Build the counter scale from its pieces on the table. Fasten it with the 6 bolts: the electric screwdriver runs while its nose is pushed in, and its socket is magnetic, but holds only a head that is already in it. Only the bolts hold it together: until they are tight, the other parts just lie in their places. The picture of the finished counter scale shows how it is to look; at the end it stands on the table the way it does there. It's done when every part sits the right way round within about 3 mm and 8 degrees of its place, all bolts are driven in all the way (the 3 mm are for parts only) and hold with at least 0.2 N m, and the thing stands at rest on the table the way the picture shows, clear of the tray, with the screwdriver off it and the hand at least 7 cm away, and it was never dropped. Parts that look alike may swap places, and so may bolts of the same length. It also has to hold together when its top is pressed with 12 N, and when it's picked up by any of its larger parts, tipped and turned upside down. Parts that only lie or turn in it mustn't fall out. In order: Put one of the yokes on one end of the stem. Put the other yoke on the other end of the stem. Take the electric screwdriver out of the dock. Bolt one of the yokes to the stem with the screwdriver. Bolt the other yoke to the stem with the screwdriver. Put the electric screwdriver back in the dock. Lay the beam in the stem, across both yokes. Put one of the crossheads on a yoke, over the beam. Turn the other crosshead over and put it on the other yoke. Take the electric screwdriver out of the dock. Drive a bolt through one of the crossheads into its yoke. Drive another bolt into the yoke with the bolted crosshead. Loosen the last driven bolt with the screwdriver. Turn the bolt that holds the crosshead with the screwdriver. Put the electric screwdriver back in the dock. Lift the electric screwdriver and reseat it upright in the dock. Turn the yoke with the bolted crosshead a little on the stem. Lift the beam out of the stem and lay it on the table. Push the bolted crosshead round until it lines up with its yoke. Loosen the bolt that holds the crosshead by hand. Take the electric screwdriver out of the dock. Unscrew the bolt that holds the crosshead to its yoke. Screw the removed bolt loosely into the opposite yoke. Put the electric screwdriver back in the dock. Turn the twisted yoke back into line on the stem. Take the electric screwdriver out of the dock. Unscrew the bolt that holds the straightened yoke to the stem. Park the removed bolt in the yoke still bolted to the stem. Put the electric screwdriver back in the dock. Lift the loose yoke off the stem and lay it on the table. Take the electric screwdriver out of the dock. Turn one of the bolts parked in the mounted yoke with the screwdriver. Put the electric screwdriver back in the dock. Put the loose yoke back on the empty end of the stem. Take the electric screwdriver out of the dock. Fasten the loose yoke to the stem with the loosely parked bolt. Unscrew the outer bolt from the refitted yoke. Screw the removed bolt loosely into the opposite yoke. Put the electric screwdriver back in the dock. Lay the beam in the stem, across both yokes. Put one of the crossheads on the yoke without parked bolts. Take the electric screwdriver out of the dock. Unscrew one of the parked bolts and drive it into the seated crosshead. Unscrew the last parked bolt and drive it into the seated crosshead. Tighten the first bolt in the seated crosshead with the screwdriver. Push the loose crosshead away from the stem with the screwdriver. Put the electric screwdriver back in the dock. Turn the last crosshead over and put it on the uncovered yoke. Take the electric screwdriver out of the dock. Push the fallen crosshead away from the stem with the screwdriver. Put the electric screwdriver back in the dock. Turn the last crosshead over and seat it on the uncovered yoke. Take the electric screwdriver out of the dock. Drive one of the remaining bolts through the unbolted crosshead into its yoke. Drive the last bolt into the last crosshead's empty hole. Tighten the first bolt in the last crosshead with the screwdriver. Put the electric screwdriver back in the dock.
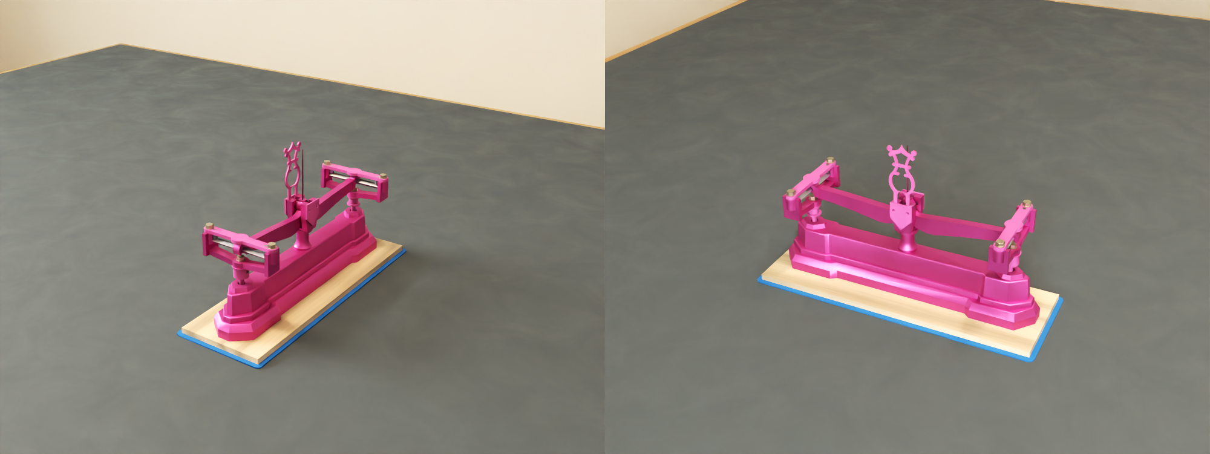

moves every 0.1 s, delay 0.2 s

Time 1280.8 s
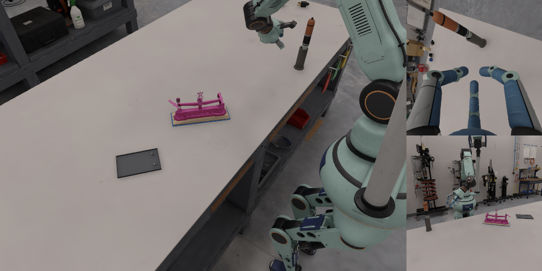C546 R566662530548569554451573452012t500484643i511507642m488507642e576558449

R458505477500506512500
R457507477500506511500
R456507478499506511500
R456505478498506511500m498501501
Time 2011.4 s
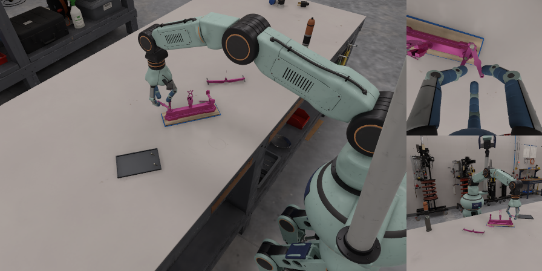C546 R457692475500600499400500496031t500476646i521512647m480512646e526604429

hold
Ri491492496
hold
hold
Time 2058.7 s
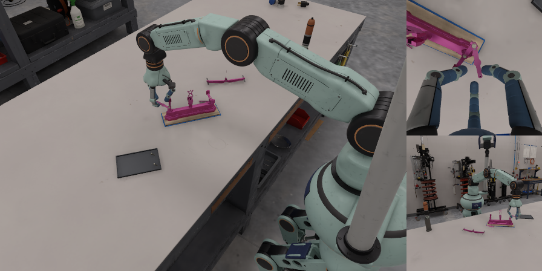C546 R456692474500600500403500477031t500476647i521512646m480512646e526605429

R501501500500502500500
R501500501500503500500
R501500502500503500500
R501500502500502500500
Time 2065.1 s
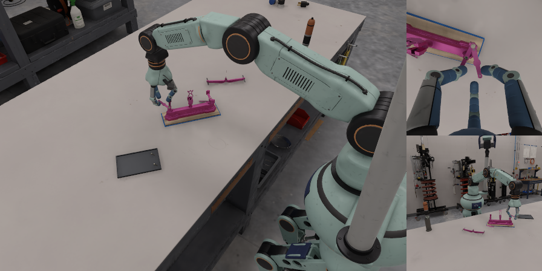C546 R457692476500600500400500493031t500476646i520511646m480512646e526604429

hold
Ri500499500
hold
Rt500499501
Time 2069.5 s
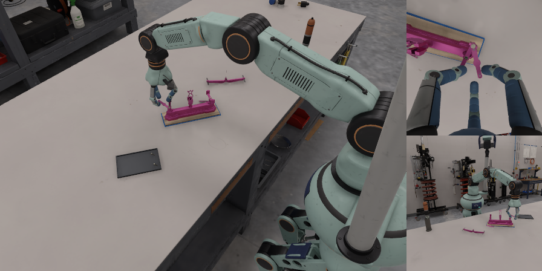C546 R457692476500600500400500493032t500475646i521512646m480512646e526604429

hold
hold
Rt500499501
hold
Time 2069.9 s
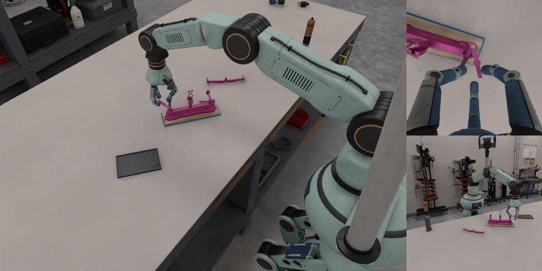C546 R457692476500600500400500493032t500476646i521512646m480512646e526604429

hold
hold
hold
hold
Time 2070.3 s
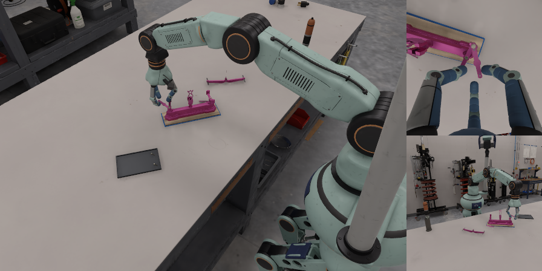C546 R457692476500600500400500493032t500476647i521512646m480512646e526604429

hold
hold
hold
hold
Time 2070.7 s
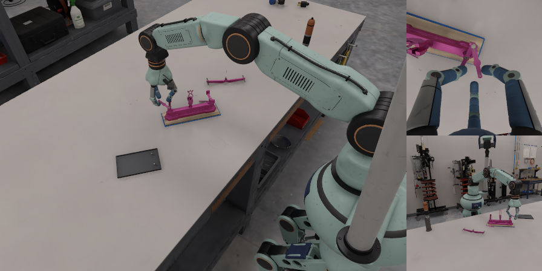C546 R457692476500600500400500493032t500476647i521512646m480512646e526604429

hold
Rt500499500
hold
hold
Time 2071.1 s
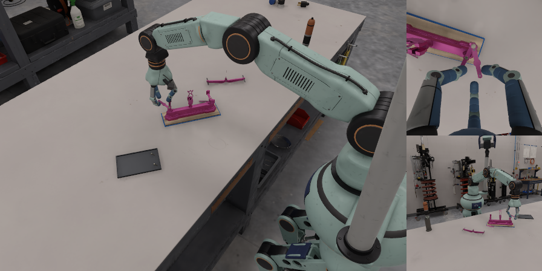C546 R457692476500600500400500493032t500476647i521512646m480512646e526604429

hold
hold
hold
R501500501500501500500
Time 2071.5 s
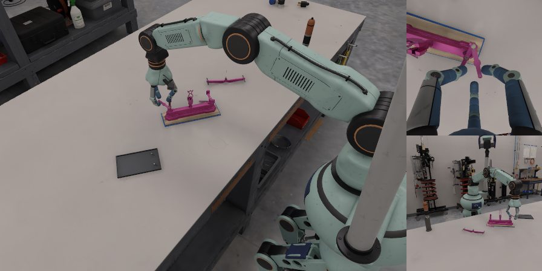C546 R457692476500600500400500493032t500476647i521512646m480512646e526604429

hold
R501500501500501500500t500498500
hold
R500500501
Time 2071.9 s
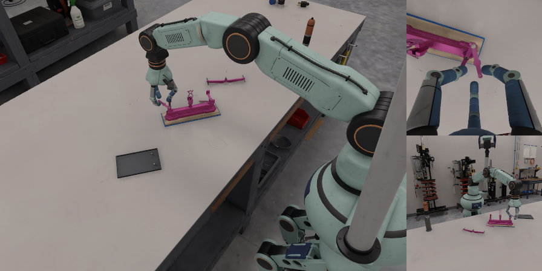C546 R457692476500600500400500494032t500476646i521512647m480512646e527604429

hold
Rt500498501
hold
hold
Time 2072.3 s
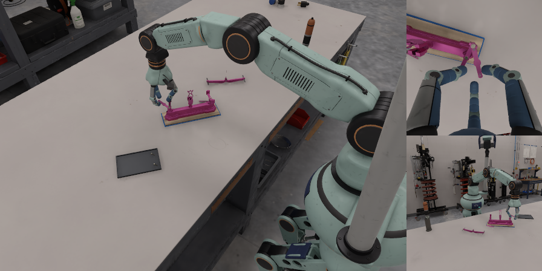C546 R457692476500600500400500495032t500476646i521512647m480512646e527604429

hold
hold
hold
hold
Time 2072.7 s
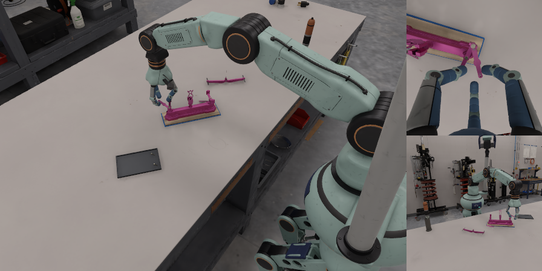C546 R457692476500600500400500495032t500476646i521512647m480512646e527604429

hold
Rt500498501
hold
hold
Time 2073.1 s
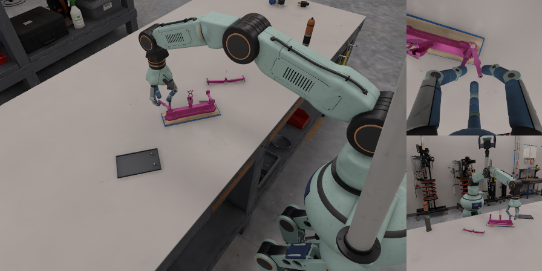C546 R457692476500600500400500495032t500476646i521512647m480512646e527604429

hold
hold
hold
hold
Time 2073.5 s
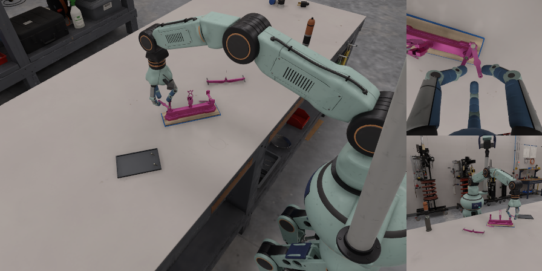C546 R457692476500600500400500495032t500476647i521512647m480512646e527604429

hold
hold
hold
hold
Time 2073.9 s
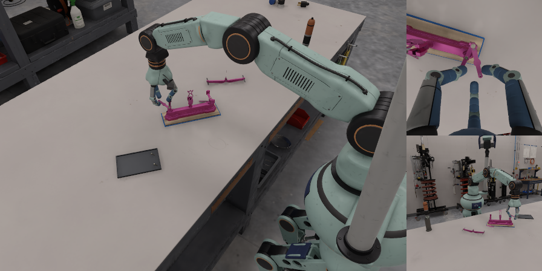C546 R457692476500600500400500495032t500476647i521512647m480512646e527604429

hold
hold
R501500502500501500500
hold
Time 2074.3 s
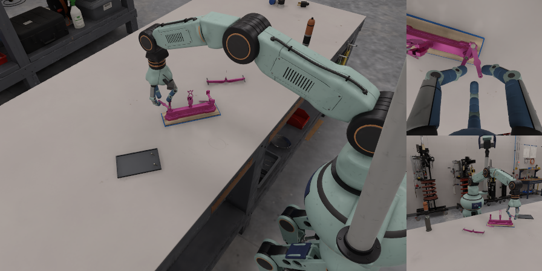C546 R457692476500600500400500495032t500476647i521512647m480512646e527604429

R501500502500501500500
hold
hold
Ri499500500
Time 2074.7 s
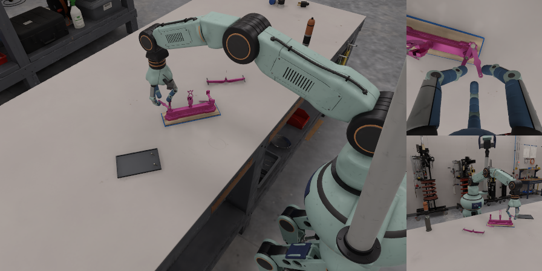C546 R457692476500600499400500496032t500477646i521512647m480512646e527604429

hold
hold
Rt500497501
hold
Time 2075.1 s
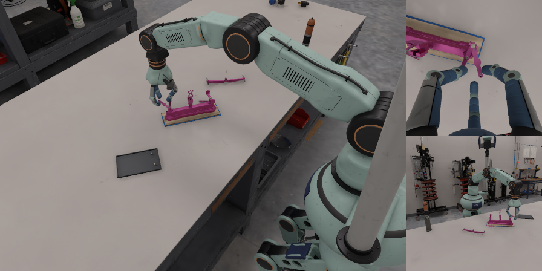C546 R457692476500600499400500497032t500477646i521512647m480512646e527604429

hold
hold
Ri499499500
hold
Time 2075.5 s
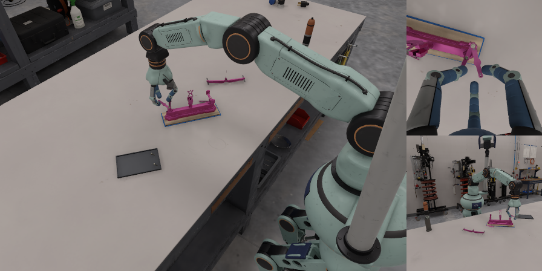C546 R457692476500600499400500497032t500477647i521512647m480512646e527604429

hold
Rt500496501
hold
hold
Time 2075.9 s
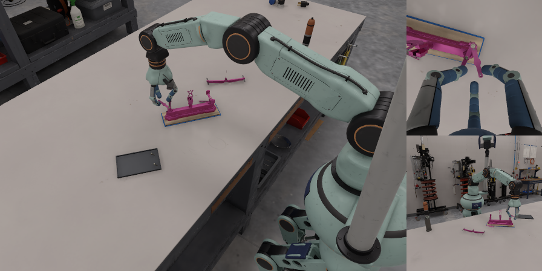C546 R457692476500600499400500497032t500477647i521512647m480512646e527604429

Ri499499499
hold
hold
hold
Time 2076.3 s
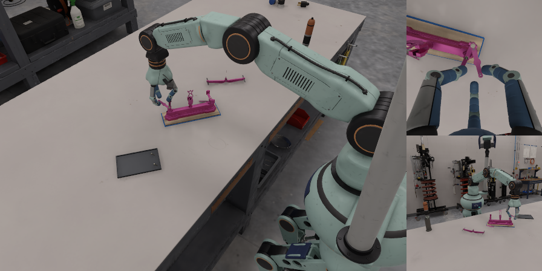C546 R457692476500600499400500496032t500476647i521512647m480512646e527604429

hold
Ri499500500
hold
hold
